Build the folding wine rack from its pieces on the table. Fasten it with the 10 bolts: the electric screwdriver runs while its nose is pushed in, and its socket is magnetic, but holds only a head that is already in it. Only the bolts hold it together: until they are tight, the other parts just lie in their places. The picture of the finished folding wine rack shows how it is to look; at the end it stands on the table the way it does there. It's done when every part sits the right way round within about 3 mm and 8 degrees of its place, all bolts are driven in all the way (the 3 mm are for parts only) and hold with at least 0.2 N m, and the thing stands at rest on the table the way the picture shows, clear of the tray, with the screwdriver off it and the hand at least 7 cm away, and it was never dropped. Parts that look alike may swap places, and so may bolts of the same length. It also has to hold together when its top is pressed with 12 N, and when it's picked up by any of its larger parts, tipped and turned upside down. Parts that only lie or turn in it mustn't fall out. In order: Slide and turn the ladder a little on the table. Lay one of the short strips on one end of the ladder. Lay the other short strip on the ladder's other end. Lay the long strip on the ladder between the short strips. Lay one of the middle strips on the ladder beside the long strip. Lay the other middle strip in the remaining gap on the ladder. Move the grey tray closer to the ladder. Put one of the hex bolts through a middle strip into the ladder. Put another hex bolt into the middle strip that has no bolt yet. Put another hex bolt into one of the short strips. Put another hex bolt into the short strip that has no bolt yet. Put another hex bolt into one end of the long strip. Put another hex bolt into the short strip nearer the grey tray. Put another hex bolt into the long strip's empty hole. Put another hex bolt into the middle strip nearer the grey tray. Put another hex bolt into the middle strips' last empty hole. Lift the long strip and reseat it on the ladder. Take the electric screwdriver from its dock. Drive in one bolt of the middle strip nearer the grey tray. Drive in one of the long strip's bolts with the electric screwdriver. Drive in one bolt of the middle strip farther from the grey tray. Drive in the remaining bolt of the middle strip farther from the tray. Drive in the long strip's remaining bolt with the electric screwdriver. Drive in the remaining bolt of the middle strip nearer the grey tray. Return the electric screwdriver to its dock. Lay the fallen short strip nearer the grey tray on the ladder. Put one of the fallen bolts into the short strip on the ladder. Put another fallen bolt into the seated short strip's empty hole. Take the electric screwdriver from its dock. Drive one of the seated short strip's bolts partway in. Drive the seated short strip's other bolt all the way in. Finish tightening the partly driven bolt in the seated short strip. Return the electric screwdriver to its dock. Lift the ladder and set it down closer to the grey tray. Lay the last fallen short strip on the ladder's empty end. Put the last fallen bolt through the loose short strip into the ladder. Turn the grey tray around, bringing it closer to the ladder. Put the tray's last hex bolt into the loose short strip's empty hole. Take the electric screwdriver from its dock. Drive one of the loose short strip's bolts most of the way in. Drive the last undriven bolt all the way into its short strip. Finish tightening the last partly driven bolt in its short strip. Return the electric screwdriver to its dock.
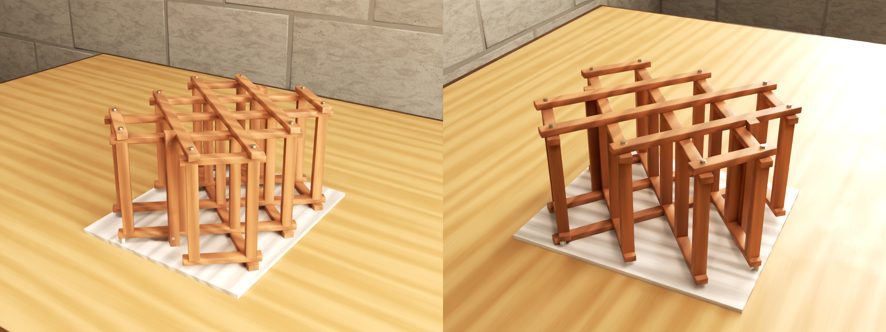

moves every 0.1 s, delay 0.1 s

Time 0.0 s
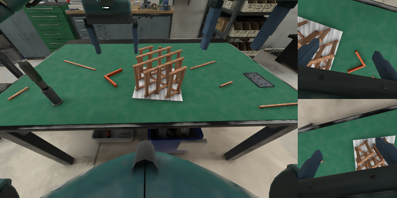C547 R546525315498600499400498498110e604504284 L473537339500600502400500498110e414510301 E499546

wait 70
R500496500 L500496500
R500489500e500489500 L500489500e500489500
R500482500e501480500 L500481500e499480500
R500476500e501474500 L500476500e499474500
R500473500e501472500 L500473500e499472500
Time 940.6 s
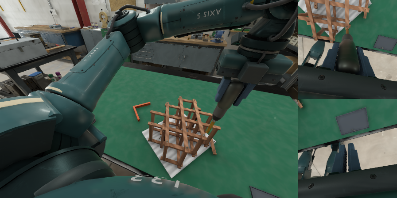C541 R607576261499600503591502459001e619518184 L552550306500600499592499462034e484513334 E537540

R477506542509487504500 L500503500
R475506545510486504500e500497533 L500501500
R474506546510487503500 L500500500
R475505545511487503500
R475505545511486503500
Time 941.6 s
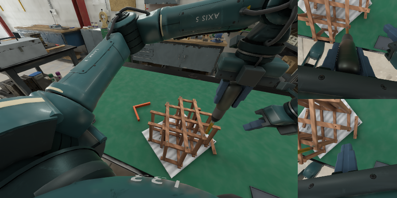C541 R582582307480592534598517509000e618521217 L552552306500600499592499462034e484514334 E537540

R476505545513488500500
R476504545513488500500
R476504545514488499500
R476505545514489499500
R476505544514489499500
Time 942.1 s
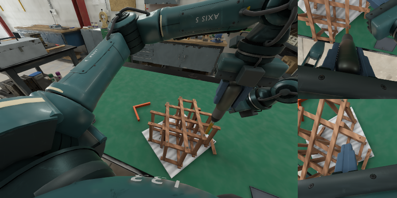C541 R570585331472583549593512534000e613528234 L552552306500600499593499462034e484514334 E537540

R477505543515489498500
R479505540516489497500
R483507531512492498500
R489510521
R495511511
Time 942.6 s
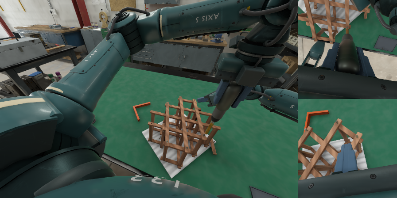C541 R559589351464571561586499551000e604539248 L552552306500600499593499462034e484514334 E537540

R498512505
R500510501
R500507500
R501505500
R501506500
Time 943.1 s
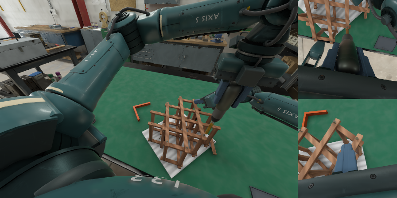C541 R558594353464571561586499551000e602543250 L552552306500600499592499462034e484514334 E537540

R500506500
R500505501e499499501
R500505501
R500504500
R500507499
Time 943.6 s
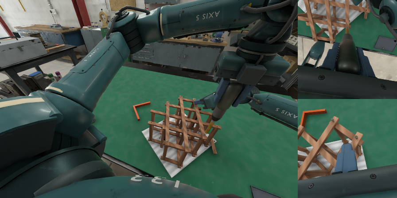C541 R558595353464570562586499551000e601543251 L552551306500600499593499462034e484513334 E537540

R500509500
R500509500499500499500
hold
hold
hold
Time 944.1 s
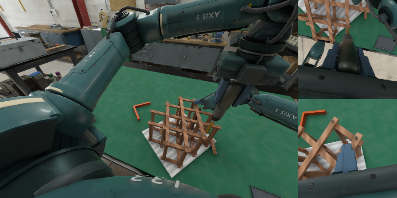C541 R558596354465570562586498551000e601543251 L552551306500600499592499462034e484513334 E537540

hold
hold
hold
hold
hold
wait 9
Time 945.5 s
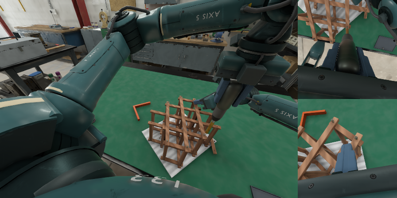C541 R558596354465570563586498551000e601543251 L552551306500600499593499462034e484513334 E537540

hold
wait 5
L500503502
L501507503
L501510504
L500509503
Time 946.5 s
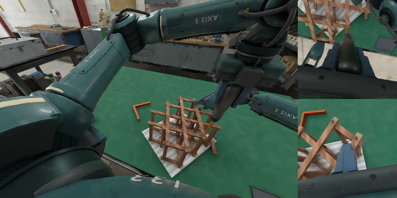C541 R558596354465570563586498551000e601543251 L552553307500600499593499462034e484514334 E537540

L500508502
L500507501
L501506501
L500506501
hold
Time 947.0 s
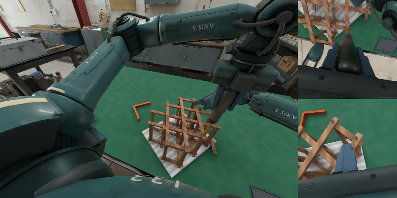C541 R558596354465570563586498551000e602543251 L552556308501600499593499462034e484516335 E537540

hold
hold
L500505500
hold
hold
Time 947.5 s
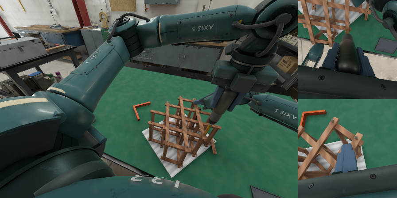C541 R558596354465570563586498551000e602543251 L552557308501600499593499462034e484516336 E537540

L501504501
hold
L500505501
hold
hold
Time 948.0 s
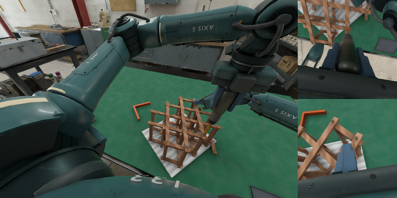C541 R558596354465570563586498551000e602543251 L552557308501600499593499462034e484516336 E537540

hold
L501505501
hold
hold
hold
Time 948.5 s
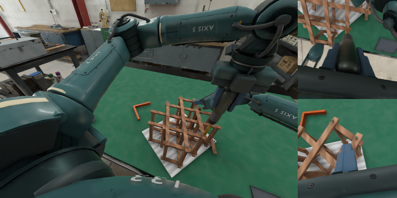C541 R558596354465570563586498551000e602543251 L552557308501600499593499462034e484517336 E537540

hold
L501505501
hold
hold
hold
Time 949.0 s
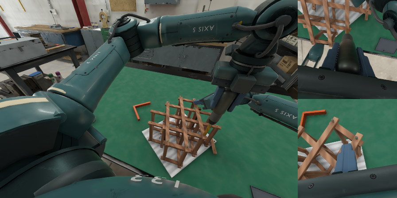C541 R558596354465570563586498551000e602543251 L552557308500600499593499462034e484517336 E537540

hold
Le502512503
hold
hold
hold
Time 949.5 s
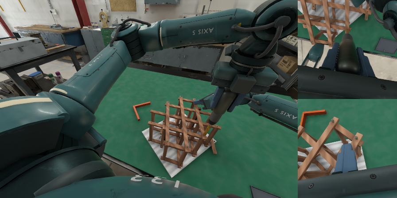C541 R558596354465570563586498551000e602543251 L552557308500600499593499462034e485519336 E537540

hold
hold
L501505501
hold
hold
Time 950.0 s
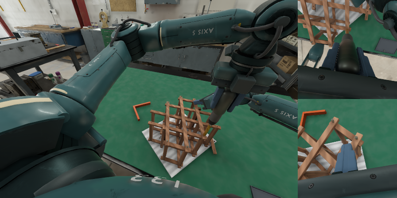C541 R558596354465570563586498551000e602543251 L552558308500600499593499462034e485519336 E537540

hold
L500505501
hold
hold
hold
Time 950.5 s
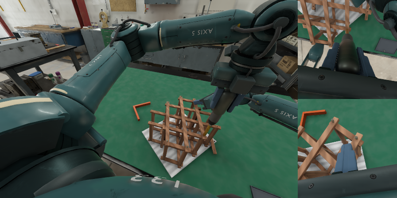C541 R558596354465570563586498551000e602543251 L552558308501600499593499462034e485519336 E537540

L501505501
hold
hold
hold
hold
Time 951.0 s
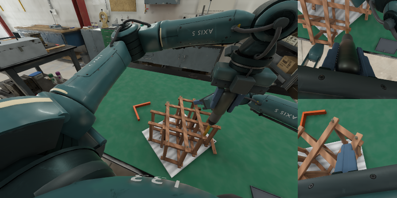C541 R558596354465570563586498551000e602543251 L552558308500600499593499462034e485520336 E537540

L500505501
hold
L501505501
hold
hold
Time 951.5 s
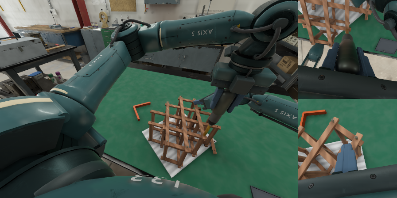C541 R558596354465570563586498551000e602543251 L552558308501600499593499462034e485520336 E537540

L500505501
hold
hold
L501505501
hold
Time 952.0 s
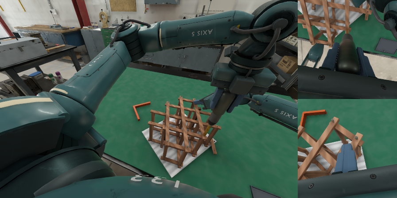C541 R558596354465570563586498551000e602543251 L552558308501600499593499462034e484520336 E537540

hold
hold
hold
L500505500
hold
